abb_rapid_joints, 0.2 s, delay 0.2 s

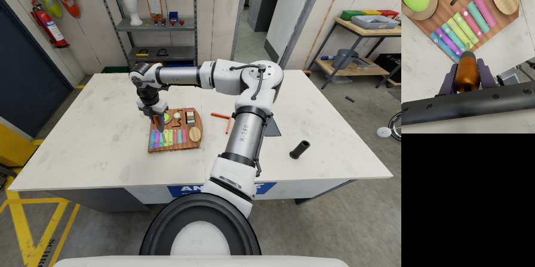R joints 30 105 -96 105 -76 80 93, 691 188 195, 0 -1 -100, -33 -94 1, 35. Torso joints 659. Base. Head 0 52. Camera 245 0 683, 62 0 -79, 0 -100 0
MoveAbsJ [29.9,105.4,-96.0,105.5,-76.4,80.5,93.1], vmax, fine, tool0;
g_MoveTo 34.5;
Set_torso [658.7];
Set_base [0.0,0.0,0.0];
Set_head [0.0,52.0];

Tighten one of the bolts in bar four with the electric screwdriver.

MoveAbsJ [29.8,105.2,-96.4,105.7,-76.8,80.1,93.3], vmax, fine, tool0;
g_MoveTo 0.0;
Set_base [0.1,-0.2,0.0];
Set_head [-0.1,52.0];
